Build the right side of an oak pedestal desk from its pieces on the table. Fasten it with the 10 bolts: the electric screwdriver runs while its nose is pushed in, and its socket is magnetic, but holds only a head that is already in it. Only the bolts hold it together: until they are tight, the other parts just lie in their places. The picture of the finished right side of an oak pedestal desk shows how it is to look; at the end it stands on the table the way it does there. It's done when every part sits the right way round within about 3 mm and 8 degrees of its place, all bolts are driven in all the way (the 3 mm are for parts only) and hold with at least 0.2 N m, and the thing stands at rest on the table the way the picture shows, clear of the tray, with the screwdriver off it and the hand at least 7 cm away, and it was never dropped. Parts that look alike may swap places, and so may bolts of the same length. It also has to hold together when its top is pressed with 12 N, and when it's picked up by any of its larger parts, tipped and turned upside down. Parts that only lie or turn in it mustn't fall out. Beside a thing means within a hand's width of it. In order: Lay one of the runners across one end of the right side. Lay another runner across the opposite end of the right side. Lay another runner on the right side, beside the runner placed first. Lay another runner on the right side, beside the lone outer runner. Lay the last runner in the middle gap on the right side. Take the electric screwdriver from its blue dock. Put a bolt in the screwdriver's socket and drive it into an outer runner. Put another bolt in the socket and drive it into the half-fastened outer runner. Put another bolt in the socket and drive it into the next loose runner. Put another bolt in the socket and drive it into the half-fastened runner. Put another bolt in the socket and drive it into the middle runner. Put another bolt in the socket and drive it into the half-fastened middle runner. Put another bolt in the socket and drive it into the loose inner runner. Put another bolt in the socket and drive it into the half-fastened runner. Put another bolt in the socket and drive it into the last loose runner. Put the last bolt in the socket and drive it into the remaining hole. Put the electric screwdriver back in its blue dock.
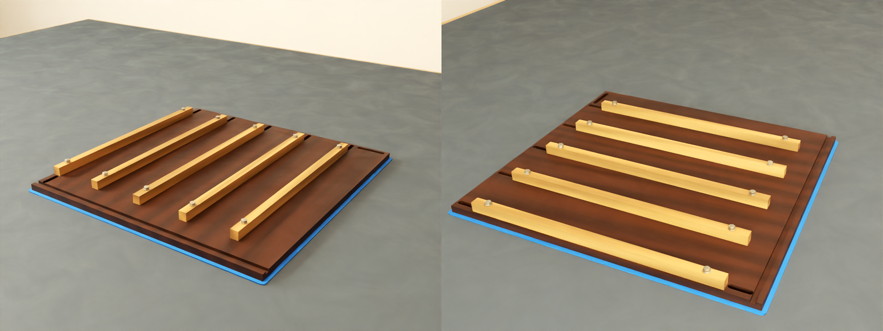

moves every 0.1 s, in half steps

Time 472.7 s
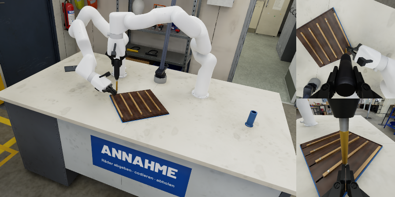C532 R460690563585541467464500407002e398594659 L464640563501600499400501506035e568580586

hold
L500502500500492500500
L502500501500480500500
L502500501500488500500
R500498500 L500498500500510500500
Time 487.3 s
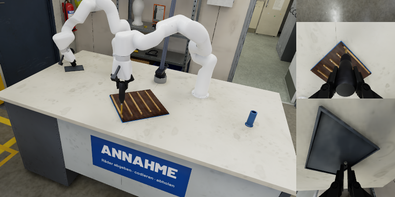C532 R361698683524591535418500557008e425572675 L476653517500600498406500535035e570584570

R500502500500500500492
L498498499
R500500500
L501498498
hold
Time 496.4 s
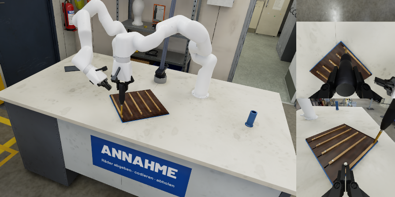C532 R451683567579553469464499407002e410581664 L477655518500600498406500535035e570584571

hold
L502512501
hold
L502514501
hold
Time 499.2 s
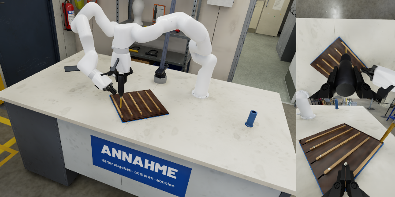C532 R460689564579553469464499407002e404586658 L474644526500600498406501533035e569583573

L479466585500494500500
L477470591500494500500
L474470591501494498500
L475468590500492500500
L479472585500492500500
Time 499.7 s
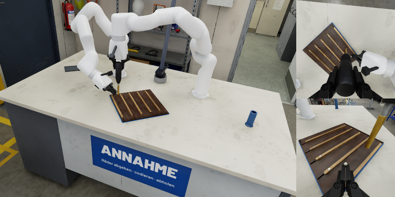C532 R460689564579553469464499407002e404586658 L468637547500600499404501528035e569580581

L481476579500494500500
L483478563
L487482543500498500500
L494492523
hold
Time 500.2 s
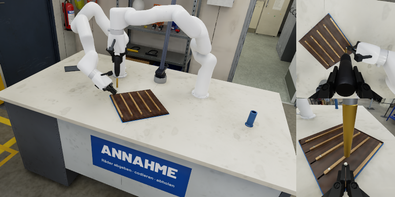C532 R460689564579553469464499407002e404586658 L465633562501600499403501524035e568580585

L499498502
hold
L500498500500498500500
L500498500
hold
hold
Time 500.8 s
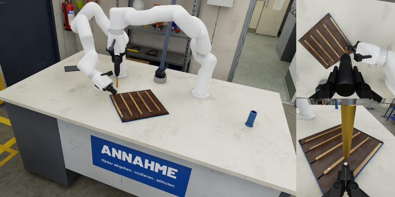C532 R460689564579553469464499407002e404586658 L465633562501600499403501523035e568580585

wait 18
L500500500
L500508500
L499518502
L499522502
L499522502
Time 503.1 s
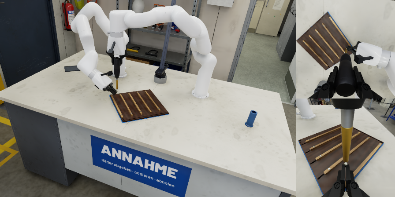C532 R460689564579553469464499407002e404586658 L464637563501600499403501524035e568580585

L499516502
L499510502
L497504500
L500502500500498500500
L500502500500488500500
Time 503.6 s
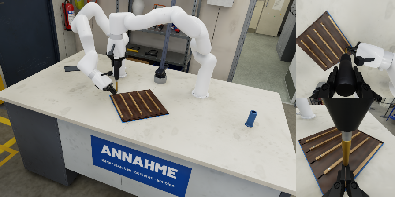C532 R460689564579553469464499407002e404586658 L464640563501600499402501522035e568580585

L500500500500480500500
L502498501500496500500
L502498501500518500500
L500498500500530500500
L500498500500528500500
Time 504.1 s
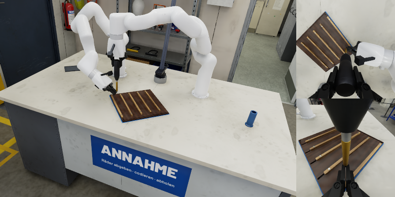C532 R460689564579553469464499407002e404586658 L464640563501600499405501530035e568580585

L500500500500504500500
L500500500500484500500
L500498500500484500500
hold
hold
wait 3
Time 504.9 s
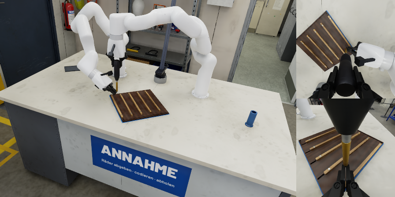C532 R460689564579553469464499407002e404586658 L464641563501600499403501524035e568580585

R500500500
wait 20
R500502500500500500514
R500502500500500500503
R497500500
R486492505e513486505
R469480511
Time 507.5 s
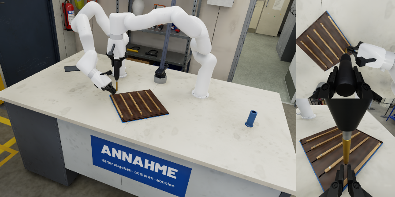C532 R458688564579553469464499407008e405585659 L464640563501600499403501524035e568580585

R447466519
R431458527 L499502502
R418452530 L491506505500504500500
R414450532e538474535 L481514511500510500500
R411452532 L472520519500514500500
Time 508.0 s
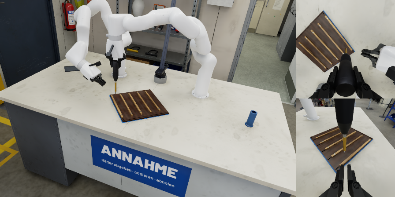C532 R439676572579553468464498407008e415577669 L461643564501600499404501528035e566581585

R415454530 L471522521500514500500
R420460531 L475518516500512500500
R432466528e509496512 L483510509499508502500
R453476521 L491502505
R471482511
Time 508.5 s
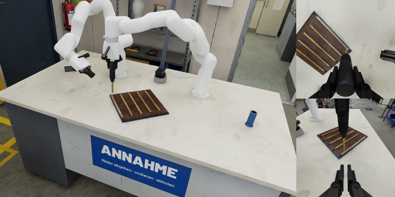C532 R422668578579553468464499407008e419575674 L457646567501600498407501536035e562585585

R488492506
hold
R500500500
hold
hold
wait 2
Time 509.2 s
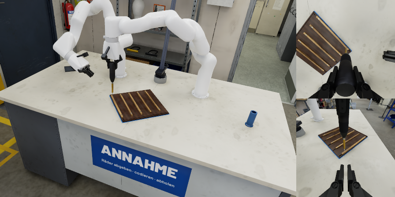C532 R420667579579553469464499407008e419576674 L457646567500600498407501535035e562585585

hold
hold
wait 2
L499500502
L498502503
L498504503
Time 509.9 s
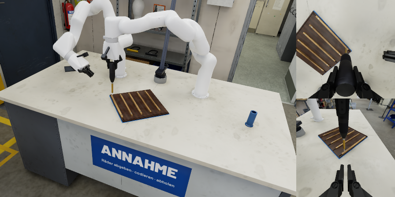C532 R420667579579553469464499407008e419576674 L456647568500600498407501535035e561585585

L498504503
L498504503
L499506504
L500506503
L500504500
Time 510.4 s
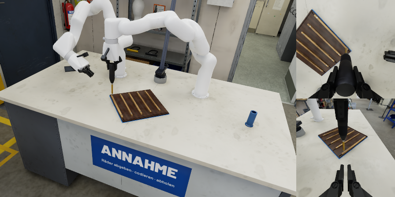C532 R420667579579553469464499407008e419576674 L456649569500600498407501536035e561585585

L500502500
L501502498
L501502498
L500500497
L498500499
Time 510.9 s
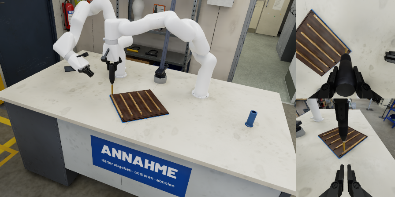C532 R420667579579553469464499407008e419576674 L456650568500600498407501536035e561585585

hold
L500502500
hold
L500502500
L500502500
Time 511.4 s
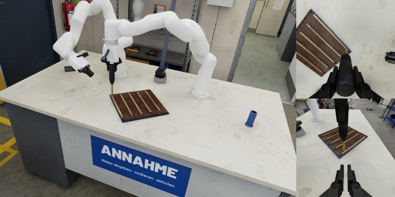C532 R420667579579553469464499407008e419576674 L456651568500600498407501536035e561585585

L500504500
L500504500
L499502502
L500502500
L500502500
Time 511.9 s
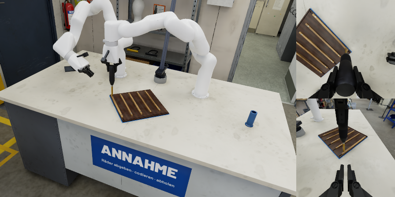C532 R420667579579553469464499407008e419576674 L456652568501600498407501536035e561586585

L500500500
L502500501
L502502501
L502502501
L500504500
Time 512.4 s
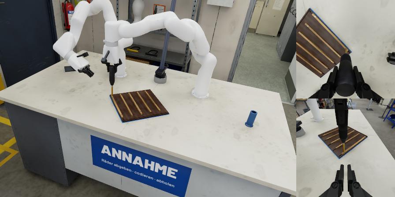C532 R420667579579553469464499407008e419576674 L456653568500600498407501535035e561585585

hold
hold
hold
L500498500
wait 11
L502498501
hold
hold
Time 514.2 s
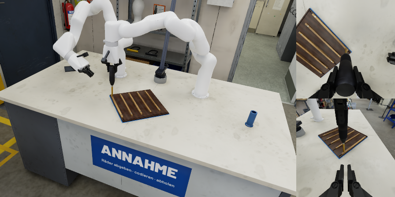C532 R420667579579553469464499407008e419576674 L456653568500600498407501536035e561585585

hold
L499500502
L497500500
L498500499
L500500497
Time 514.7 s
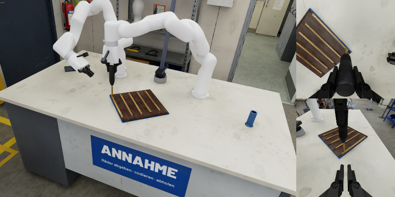C532 R420667579579553469464499407008e419576674 L456653568501600498407501536035e561586585

L502500497
hold
hold
L500500500
L500500503
hold
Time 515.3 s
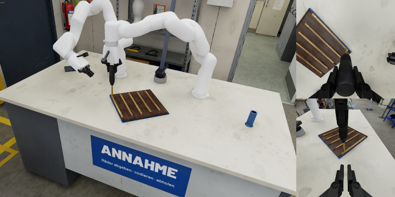C532 R420667579579553469464499407008e419576674 L456653568500600498406501535035e561585585

hold
L500500500
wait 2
L502504501
L502506501
L502510501
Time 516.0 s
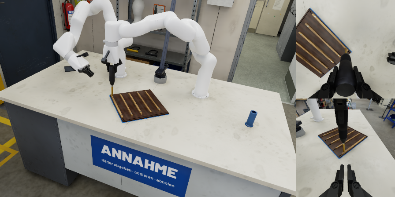C532 R420667579579553469464499407008e419576674 L456653569500600498407501535035e561585585

L502514501
hold
L503510500
hold
L503512500
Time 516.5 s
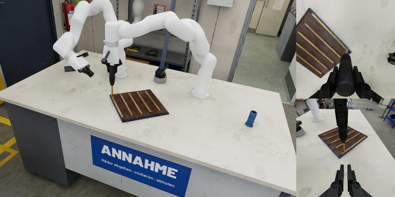C532 R420667579579553469464499407008e419576674 L456653568500600498407501535035e562585585

hold
L502512501
hold
hold
hold
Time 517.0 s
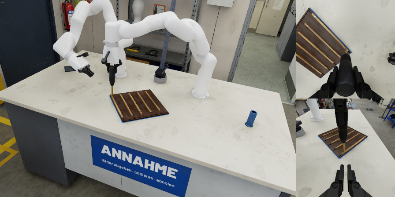C532 R420667579579553469464499407008e419576674 L456654568500600498407501535035e562585585

hold
hold
hold
hold
hold
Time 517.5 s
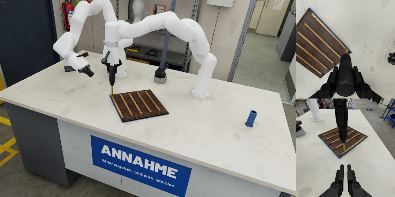C532 R420667579579553469464499407008e419576674 L456654568500600498407501535035e562585585

hold
hold
hold
L502512501
hold
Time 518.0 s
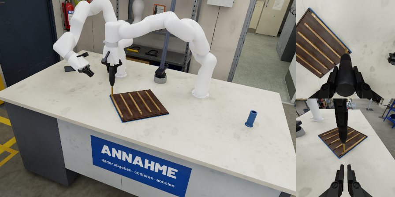C532 R420667579579553469464499407008e419576674 L456654568500600498406501535035e562585585

hold
hold
L503510500
hold
L503510500
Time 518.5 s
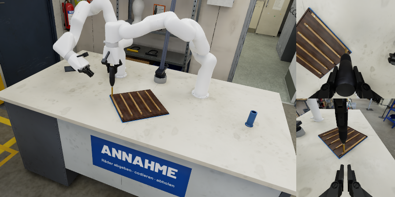C532 R420667579579553469464499407008e419576674 L456654568500600498407501535035e562585585

hold
hold
hold
L503510500
hold
